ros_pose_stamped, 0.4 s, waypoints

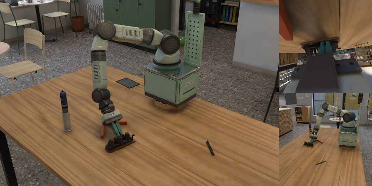R 467 55 31, 12 69 -71, -98 17 0, 6. Camera 1294 986 883, -65 -62 -45, -69 73 -1
pose: {position: {x: 0.4673, y: 0.0554, z: 0.0306}, orientation: {x: -0.594, y: 0.709, z: 0.245, w: 0.289}}
gripper: {position: 0.0060}

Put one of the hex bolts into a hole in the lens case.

pose: {position: {x: 0.4673, y: 0.0557, z: 0.0309}, orientation: {x: -0.598, y: 0.714, z: 0.234, w: 0.279}}
gripper: {position: 0.0005}
